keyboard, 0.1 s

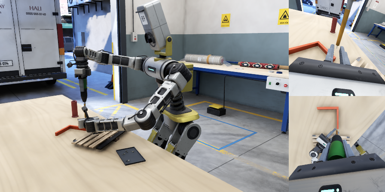R -348 287 1338, 0 100 0, 15 0 99, 37. L -344 472 1330, -37 17 92, 93 0 37, 18. Base. Camera 1306, 0 24 97, 100 1 0

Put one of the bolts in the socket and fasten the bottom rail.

R> r2 x37 L> d1 s1
